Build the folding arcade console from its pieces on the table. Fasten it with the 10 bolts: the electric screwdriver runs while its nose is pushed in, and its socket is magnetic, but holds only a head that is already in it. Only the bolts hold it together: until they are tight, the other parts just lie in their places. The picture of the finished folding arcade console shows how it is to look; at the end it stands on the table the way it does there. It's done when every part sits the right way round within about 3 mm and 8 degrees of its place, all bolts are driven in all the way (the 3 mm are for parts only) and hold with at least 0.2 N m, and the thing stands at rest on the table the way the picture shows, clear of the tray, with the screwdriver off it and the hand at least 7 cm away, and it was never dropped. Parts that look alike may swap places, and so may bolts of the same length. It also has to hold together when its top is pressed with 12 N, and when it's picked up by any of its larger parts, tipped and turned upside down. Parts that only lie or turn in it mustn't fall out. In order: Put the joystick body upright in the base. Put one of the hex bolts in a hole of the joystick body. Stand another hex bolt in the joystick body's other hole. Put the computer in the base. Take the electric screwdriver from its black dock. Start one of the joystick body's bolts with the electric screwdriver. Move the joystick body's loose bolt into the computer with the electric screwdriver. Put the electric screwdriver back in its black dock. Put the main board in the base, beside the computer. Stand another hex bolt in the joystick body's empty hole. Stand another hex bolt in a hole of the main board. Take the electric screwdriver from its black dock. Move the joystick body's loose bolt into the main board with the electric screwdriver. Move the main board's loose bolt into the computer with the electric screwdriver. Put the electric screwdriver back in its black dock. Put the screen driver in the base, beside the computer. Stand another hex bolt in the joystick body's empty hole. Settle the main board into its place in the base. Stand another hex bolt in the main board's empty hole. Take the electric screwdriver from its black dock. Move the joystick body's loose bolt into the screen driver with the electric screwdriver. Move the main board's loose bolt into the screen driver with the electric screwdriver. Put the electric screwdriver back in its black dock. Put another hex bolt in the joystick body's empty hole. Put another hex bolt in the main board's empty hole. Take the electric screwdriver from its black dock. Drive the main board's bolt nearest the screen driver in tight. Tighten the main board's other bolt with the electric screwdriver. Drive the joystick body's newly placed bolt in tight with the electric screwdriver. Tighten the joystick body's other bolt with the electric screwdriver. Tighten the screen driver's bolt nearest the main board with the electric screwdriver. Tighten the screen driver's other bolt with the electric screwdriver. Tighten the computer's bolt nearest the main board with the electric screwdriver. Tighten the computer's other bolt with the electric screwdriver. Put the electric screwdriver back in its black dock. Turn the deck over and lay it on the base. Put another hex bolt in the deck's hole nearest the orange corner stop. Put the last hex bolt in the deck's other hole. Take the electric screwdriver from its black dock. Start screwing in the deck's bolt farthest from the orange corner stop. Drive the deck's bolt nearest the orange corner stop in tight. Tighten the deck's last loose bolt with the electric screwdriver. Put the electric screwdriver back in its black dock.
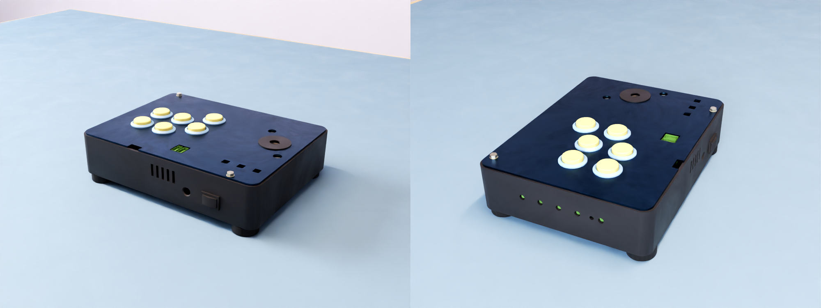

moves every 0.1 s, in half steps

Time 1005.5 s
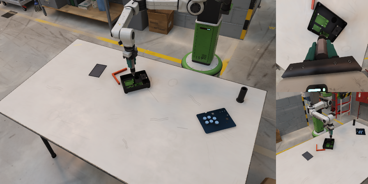C546 R472729530500600500554500584033e491659610

R500498500500456500500
R502498499500456500500
R502496499500456500500
R500496500500456500500
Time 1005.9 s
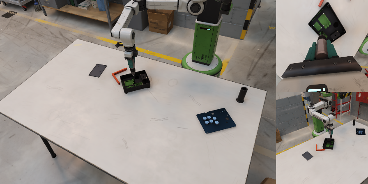C546 R472729530500600500523500597033e491659609

R500496500500456500500
R500498500500456500500
R501498502500456500500
R501498502500456500500
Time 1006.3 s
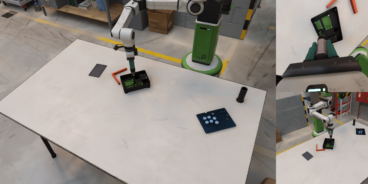C546 R472730530500600500490500600033e491659609

R500496500500456500500
R500496500500456500500
R500496500500456500500
R500498500500456500500
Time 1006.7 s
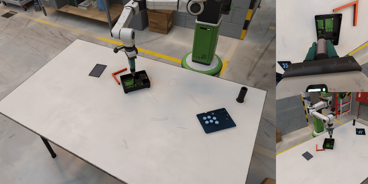C546 R472729530500600500458500591033e491659610

R500498500500456500500
R500496500500456500500
R500496500500456500500
R502496499500456500500
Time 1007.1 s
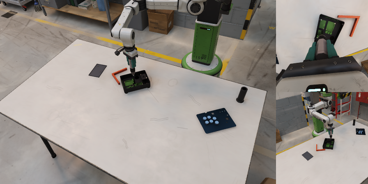C546 R472729530499600500431499572033e491659610

R502498499499456498500
R500498500499456498500
R501496502498456501500
R501496502498462501500
